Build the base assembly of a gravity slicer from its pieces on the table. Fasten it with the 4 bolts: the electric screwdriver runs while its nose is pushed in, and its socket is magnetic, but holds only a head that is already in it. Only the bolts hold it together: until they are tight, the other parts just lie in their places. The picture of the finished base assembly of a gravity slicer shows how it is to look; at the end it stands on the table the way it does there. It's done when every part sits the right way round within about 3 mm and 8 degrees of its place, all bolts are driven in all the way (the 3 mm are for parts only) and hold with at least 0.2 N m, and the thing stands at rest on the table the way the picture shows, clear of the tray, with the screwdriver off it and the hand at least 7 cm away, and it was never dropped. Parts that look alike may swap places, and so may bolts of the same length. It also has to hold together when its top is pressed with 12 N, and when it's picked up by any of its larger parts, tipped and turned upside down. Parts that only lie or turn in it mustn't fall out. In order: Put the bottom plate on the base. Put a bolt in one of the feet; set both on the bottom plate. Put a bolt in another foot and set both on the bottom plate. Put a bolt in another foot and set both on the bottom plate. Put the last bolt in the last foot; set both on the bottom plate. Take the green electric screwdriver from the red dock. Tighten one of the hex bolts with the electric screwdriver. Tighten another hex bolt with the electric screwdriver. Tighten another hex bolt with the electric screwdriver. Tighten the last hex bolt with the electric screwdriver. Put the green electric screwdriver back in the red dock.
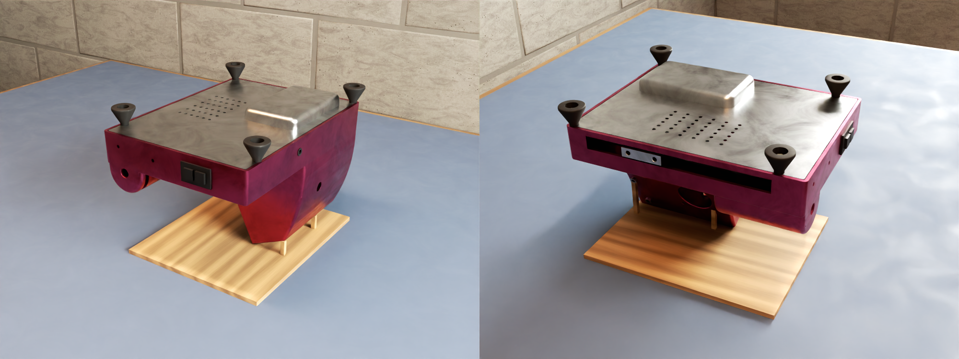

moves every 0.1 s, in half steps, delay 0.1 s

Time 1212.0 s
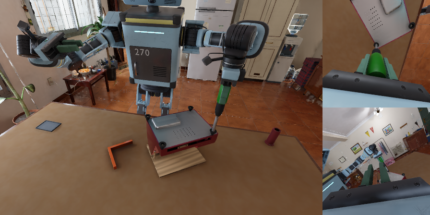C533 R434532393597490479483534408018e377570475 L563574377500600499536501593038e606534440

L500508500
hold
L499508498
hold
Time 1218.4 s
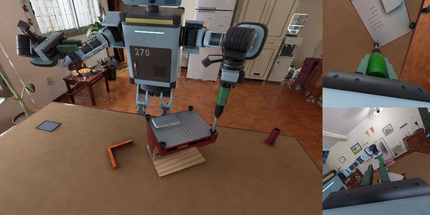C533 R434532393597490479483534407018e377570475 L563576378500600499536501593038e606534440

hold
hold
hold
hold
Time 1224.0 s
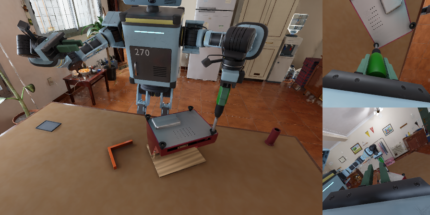C533 R434532393597490479483534407018e377570475 L563576378500600499536501593038e606534440

hold
hold
hold
hold
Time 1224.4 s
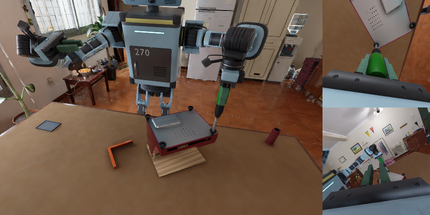C533 R434532393597490479483534407018e377570475 L563576378500600499536501593038e606534440

hold
hold
hold
hold
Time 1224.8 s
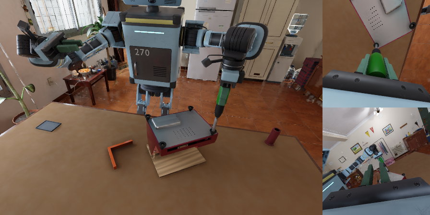C533 R434532393597490479483534407018e377570475 L563576378500600499536501593038e606534440

hold
hold
hold
hold
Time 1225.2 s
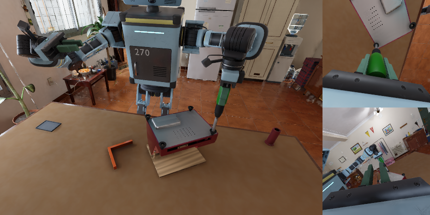C533 R434532393597490479483534407018e377570475 L563576378500600499536501593038e606534440

L500508500
L500498500
L502482499
L502466499
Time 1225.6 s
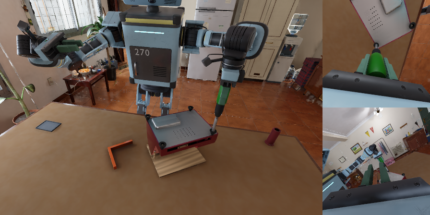C533 R434532393597490479483534408018e377570475 L563575377500600500536500593038e606534440

L503444500
L518444508
L543458516
L568476523
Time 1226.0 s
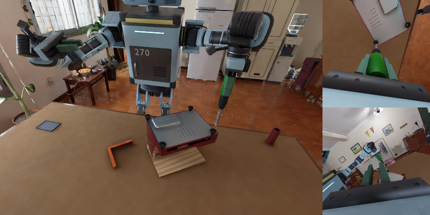C533 R434532393597490478483534407018e377570475 L567564379500600499536501593038e608530442

L587488531e549498548
L598496534
L601498534
L598504534
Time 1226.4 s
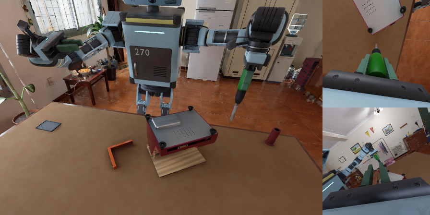C533 R434532393597490479483534407018e377570475 L588563386499600499536501593038e619531453

L597508536
L597510536
L597512536
L595514534
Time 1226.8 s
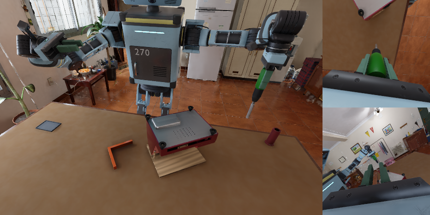C533 R434532393597490479483534407018e377570475 L609565393499600499536501593038e627534464

L594514533
L593516531
L593518531
L594522533
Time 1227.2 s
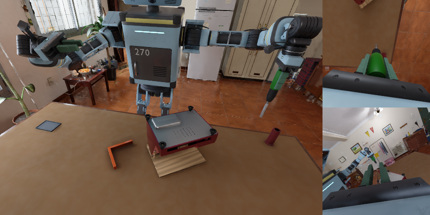C533 R434532393597490478483534407018e377570475 L629569399499600500536501593038e631536473

L594524533
L594528533
L590532531
L583540529
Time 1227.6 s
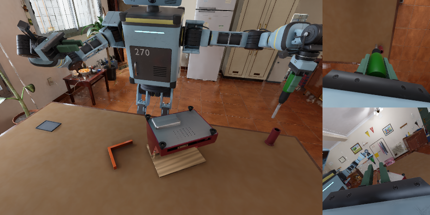C533 R434532393597490478483534407018e377570475 L650576406499600500536501593038e634538480

L575546525
L559550520
L544554515
L528556511
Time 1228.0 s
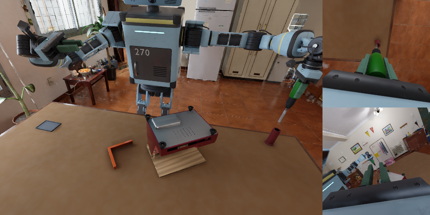C533 R434532393597490478483534408018e377570475 L663587410499600500536501593038e634539482

L515554505
L507556502
L501558502
L500562503
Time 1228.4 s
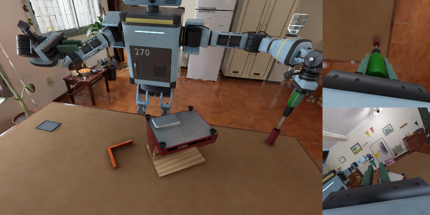C533 R434532393597490478483534408018e377570475 L666600411500600500536500593038e634540482

L500564503
L500566503
L497564500
L499552498
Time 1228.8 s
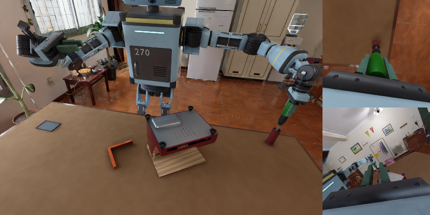C533 R434532393597490478483534408018e377570475 L665614411499600499536501593038e634542480

L499538498
L498524501
L500516500
L500508500
